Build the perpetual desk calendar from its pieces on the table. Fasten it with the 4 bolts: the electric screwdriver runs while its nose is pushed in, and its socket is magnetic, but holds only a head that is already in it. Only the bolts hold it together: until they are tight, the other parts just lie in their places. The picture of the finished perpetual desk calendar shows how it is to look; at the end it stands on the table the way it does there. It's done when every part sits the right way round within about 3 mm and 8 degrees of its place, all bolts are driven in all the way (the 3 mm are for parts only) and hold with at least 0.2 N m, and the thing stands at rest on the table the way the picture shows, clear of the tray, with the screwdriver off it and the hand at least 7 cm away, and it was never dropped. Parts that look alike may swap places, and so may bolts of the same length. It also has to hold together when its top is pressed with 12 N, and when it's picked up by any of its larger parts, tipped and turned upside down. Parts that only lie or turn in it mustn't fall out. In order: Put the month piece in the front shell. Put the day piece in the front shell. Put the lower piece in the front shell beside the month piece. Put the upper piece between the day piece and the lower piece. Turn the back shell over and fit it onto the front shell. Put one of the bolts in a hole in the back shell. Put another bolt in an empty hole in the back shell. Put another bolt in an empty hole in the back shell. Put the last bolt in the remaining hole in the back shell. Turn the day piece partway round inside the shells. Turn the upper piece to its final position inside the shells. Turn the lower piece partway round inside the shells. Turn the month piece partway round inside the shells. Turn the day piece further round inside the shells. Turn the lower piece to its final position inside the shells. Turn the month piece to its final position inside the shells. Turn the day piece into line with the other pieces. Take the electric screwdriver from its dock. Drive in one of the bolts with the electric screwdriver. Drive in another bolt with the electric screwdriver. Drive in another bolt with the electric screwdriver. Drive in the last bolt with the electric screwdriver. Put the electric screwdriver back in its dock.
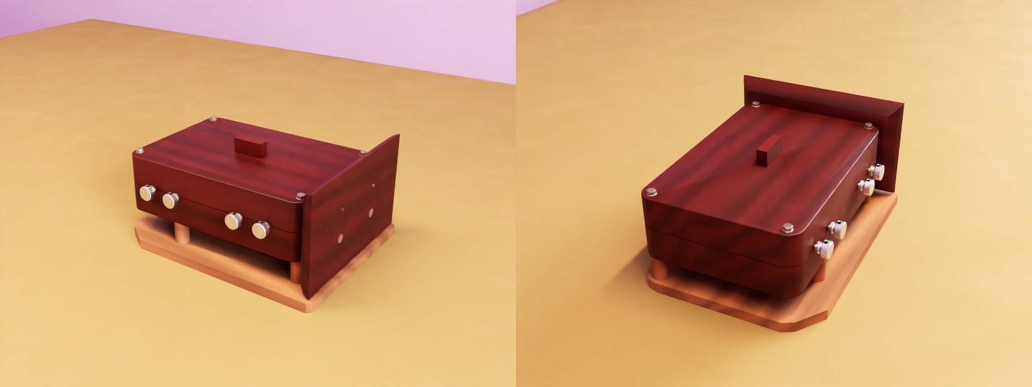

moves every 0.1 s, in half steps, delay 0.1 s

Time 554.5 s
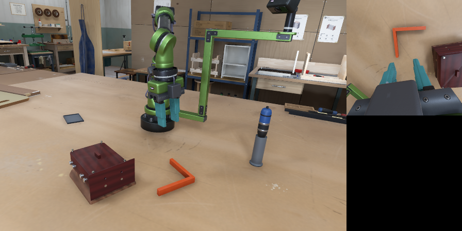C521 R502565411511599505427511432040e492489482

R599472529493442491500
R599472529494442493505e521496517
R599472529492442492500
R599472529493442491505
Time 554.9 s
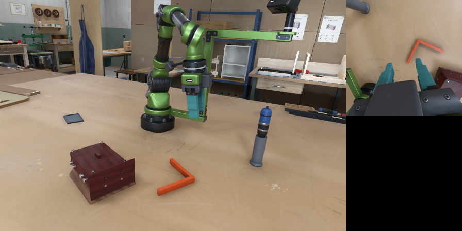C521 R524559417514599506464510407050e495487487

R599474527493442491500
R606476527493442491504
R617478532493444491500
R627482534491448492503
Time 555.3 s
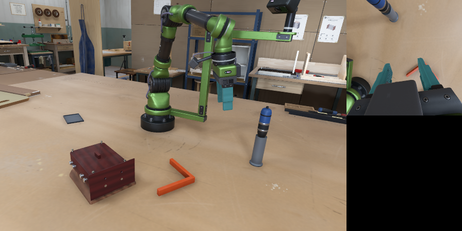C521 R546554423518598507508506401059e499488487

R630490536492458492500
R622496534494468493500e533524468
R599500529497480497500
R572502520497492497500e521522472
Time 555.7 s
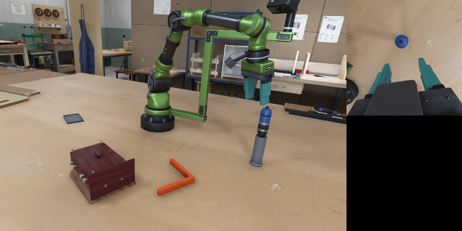C521 R573552431520598508537500407062e507492482

R547502513499498497500
R524502506
hold
R502500501
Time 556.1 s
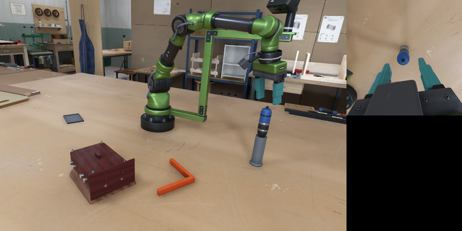C521 R582552434520598508539499408062e511495479

hold
hold
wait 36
R502506501
R502512501500500500497
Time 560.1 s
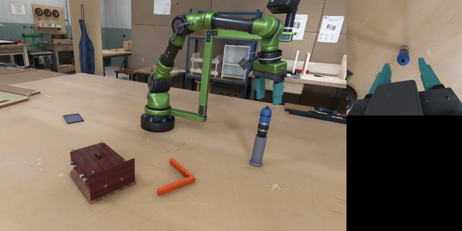C521 R582552434521598508539499408062e511495479

R503524503500500500507
R502538505500500500490
R504550506
R506558507500500500489
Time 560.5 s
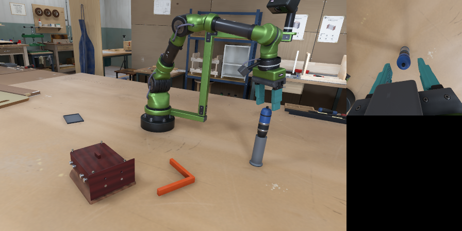C521 R583559434521598508539499408059e511495478

R507560505
R506556507500500500497
R502540505
R501524503
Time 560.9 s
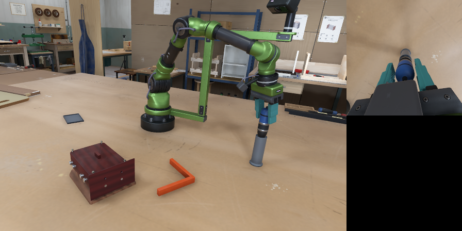C521 R584571436520598508539499408046e512497477

hold
R501502498
R501500498500500500460
R500500500500500500460
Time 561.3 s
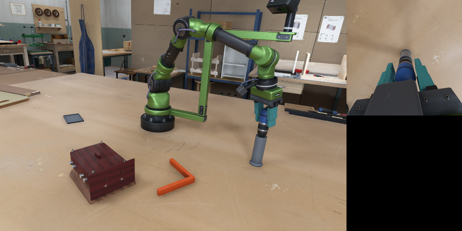C521 R584573436521598508539499408039e512497476

R500500500500500500490
R500500500500500500490
R500500500500500500490
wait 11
R500494500
R500488500
R500472500
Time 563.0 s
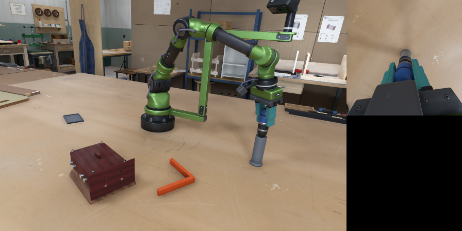C521 R584573436520598508539499408036e512497476

R501454498
R501440498
R499434497
R500432500
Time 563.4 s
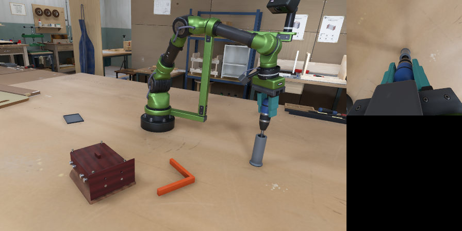C521 R584562435520598508539499408036e511496477

R501432498e492500494
R499434497
R495440496
R491454496500502500500
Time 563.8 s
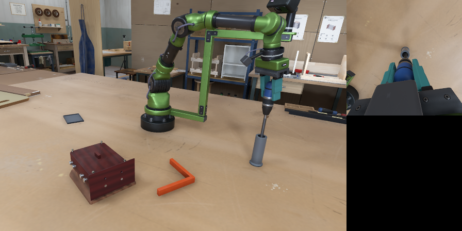C521 R584548435520598508539499408036e510496477

R477468492500508500500
R454482485499514502500
R431492477501520503500
R417498471501526503500
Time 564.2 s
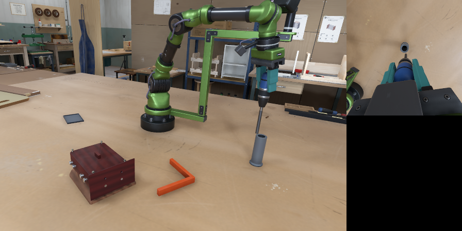C521 R577542433520598506532499405036e508494479

R407498469499528502500
R401498467498530504500
R400498469500530504500
R400500469501530503500
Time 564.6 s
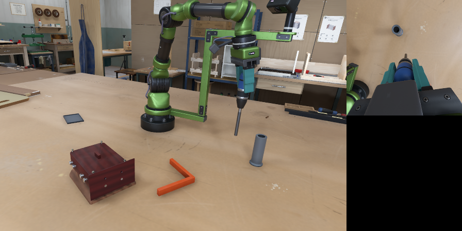C521 R556542426520598501511499401036e498489485

R400500469501530503500
R400498469499530502500
R401498471499530502500
R402498469499530502500
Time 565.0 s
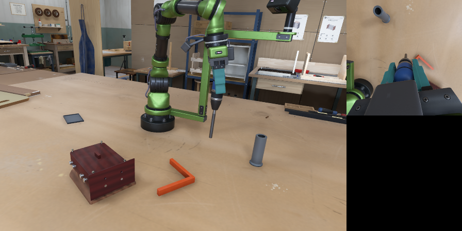C521 R534542419518598497488499401036e492486491

R402496465500530500500
R402498465500530500500
R402498465500530500500
R400496464498530499500
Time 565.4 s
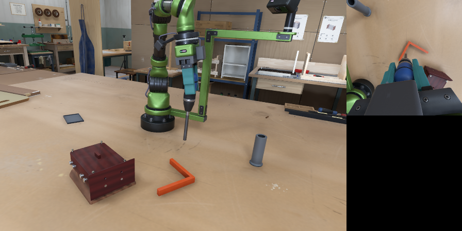C521 R513542412517598493466499406036e488485492

R400494464498530499500
R401496467498530499500
R400496469498530499500
R402496469499528497500
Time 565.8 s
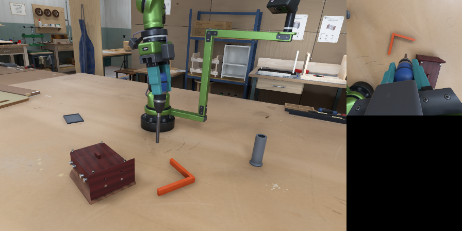C521 R491542405516598488445499416036e484486489

R408496470499528497500
R422506474499524497500
R441514480498518499500
R462518486500512500500
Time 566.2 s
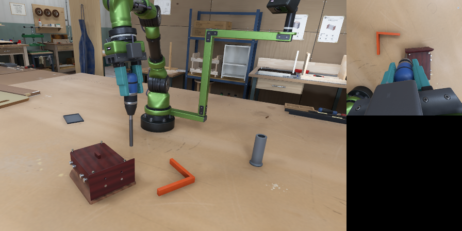C521 R473543399516598485430500428036e479489484

R481520494500506500500
R494514500
hold
R500498500
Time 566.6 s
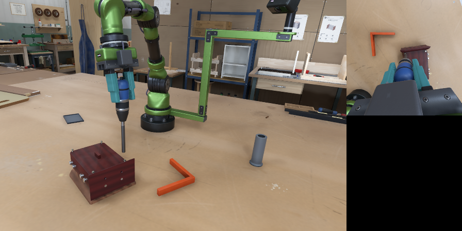C521 R469546397515598484427500431036e477490482

hold
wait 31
R500502500
R499506502
R500516504
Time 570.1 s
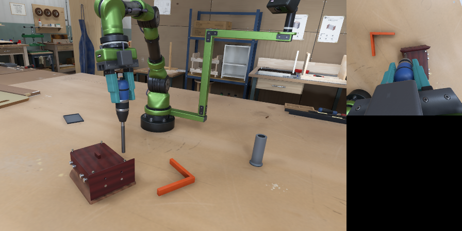C521 R469547397515598484428500431036e477490482

R502522505
R502522505
R500518504
R501512503
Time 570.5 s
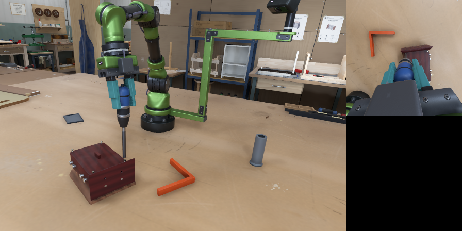C521 R469552398515598484428500431036e477490483

R502506501
hold
hold
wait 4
R500504500
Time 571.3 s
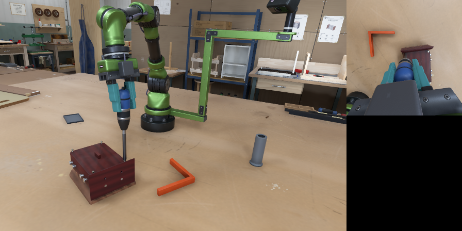C521 R469553399515598484428500431036e477490483

R500508500
R500508500
R500506500
R500508500
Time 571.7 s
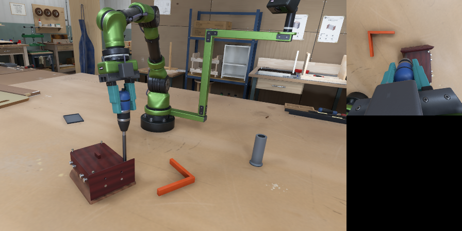C521 R469554399515598484428500431036e477490483

R500510500
R500510500
R500510500
R500512500
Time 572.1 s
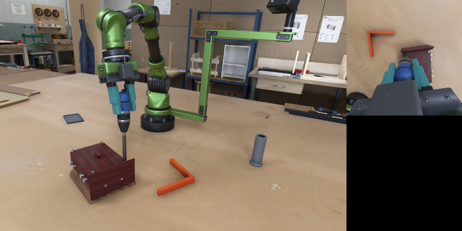C521 R469555399515598484428500431036e477490483

hold
R500512500
hold
R500512500
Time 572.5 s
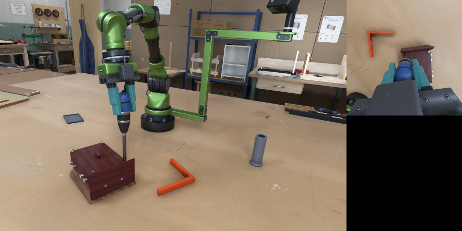C521 R469555399515598484428500431036e477490483

hold
R500514500
hold
hold
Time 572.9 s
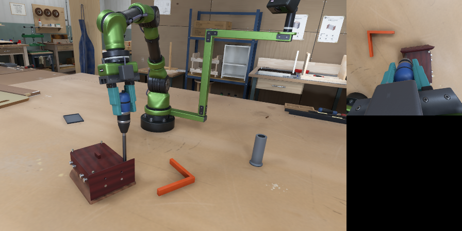C521 R469555399515598484428500431036e477490483

hold
hold
hold
hold
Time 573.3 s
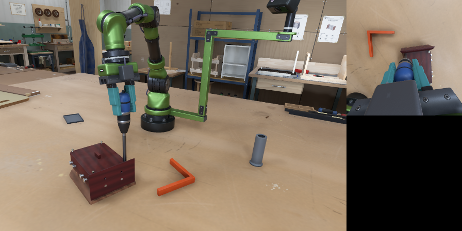C521 R469555399515598484428500431036e477490483

hold
hold
R500514500
hold
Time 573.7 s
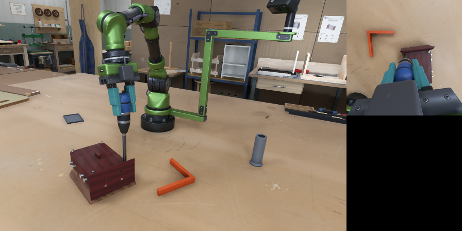C521 R469556399515598484428500431036e477490483

hold
hold
hold
hold
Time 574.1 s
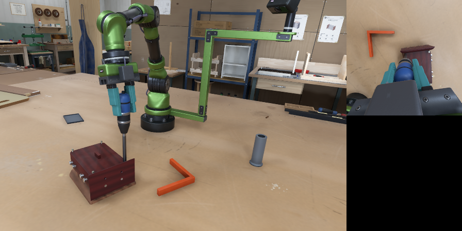C521 R469556399515598484428500431036e477490483

hold
hold
hold
R500514500
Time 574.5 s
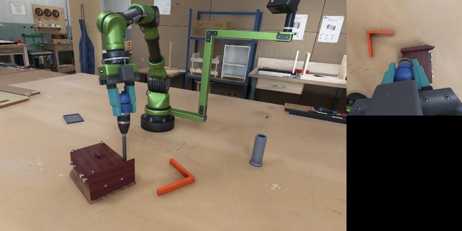C521 R469556399515598484428500431036e477490483

hold
hold
hold
hold
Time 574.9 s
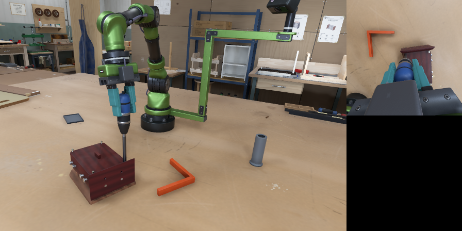C521 R469556399515598484428500431036e477490483

hold
hold
R500514500
hold
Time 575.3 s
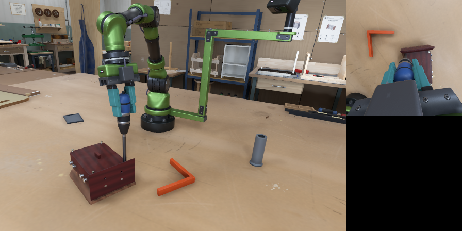C521 R469556399515598484428500431036e477490483

hold
hold
hold
hold
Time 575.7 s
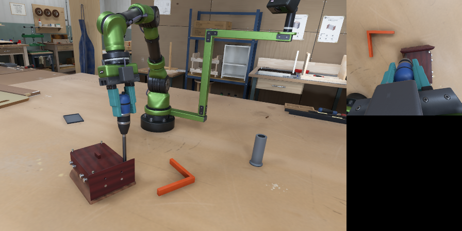C521 R469556399515598484428500431036e477490483

R500514500
hold
hold
hold
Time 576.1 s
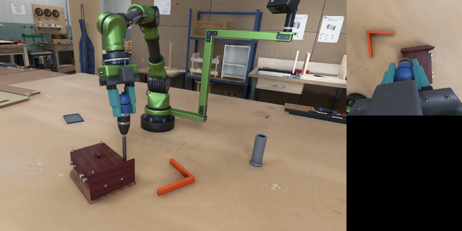C521 R469556398515598484428500431036e477490483

hold
hold
R499514502
hold
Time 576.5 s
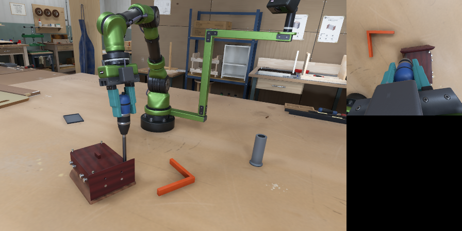C521 R469557398515598484428500431036e477490482

hold
hold
hold
R500514500
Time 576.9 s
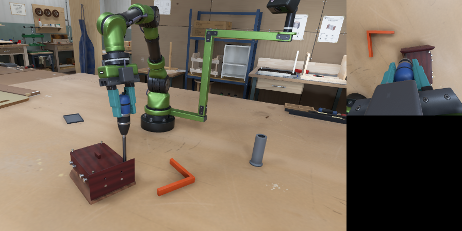C521 R469557399515597484428500431036e477490483

hold
hold
hold
hold
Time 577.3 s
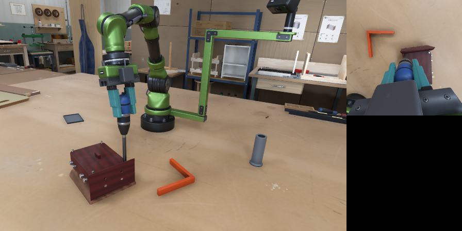C521 R469557398515597483428499431035e477490483

hold
Re478504501
hold
R497510501
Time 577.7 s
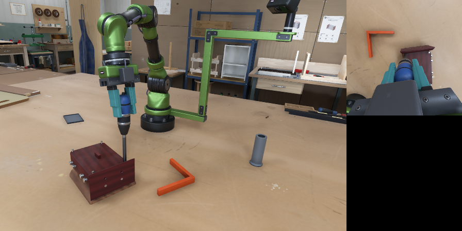C521 R469557398515597483428499431035e475490483

R500506500502498501500
R500504500
R499504502500498500500
R499502502500496500500
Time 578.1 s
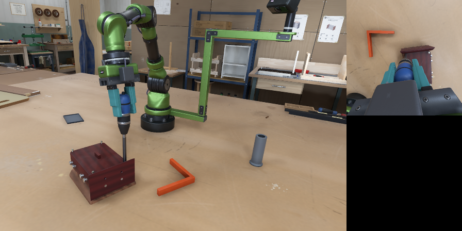C521 R469556398515598484428499430035e474490483

R500502500
R500502500500498500500
R500500500500496500500
hold
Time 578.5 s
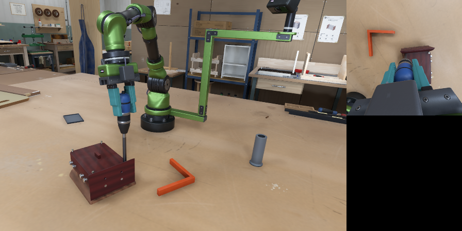C521 R469556398515598484430499429035e474490483

R500498500500496500500
R499496502
R499494502
R502492501
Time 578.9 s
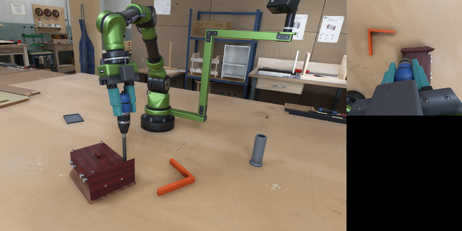C521 R469556399516597484432499427035e474490483

R502488501
hold
hold
hold
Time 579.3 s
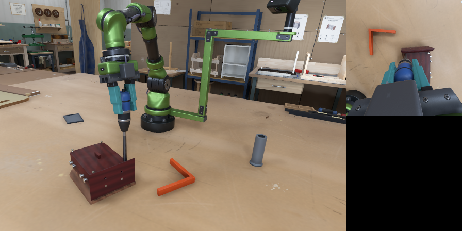C521 R470554399516598484432499427035e474490483

hold
hold
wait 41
R500496500
R496486500
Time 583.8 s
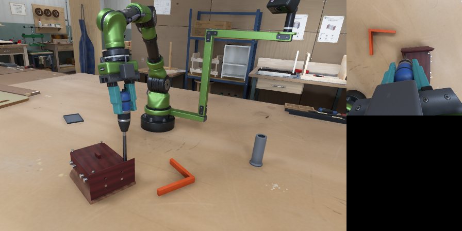C521 R470554399516598484432499427035e474490483

R490476502
R477478508
R462484512
R447490519500502500500
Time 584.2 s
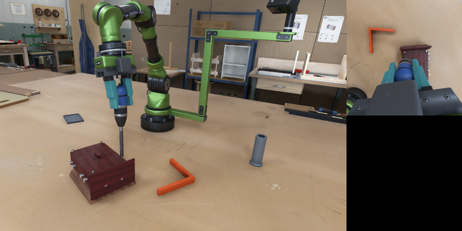C521 R466551400516598485432499427035e474490484

R436494523
R428496522500504500500
R426494521
R427494519500502500500
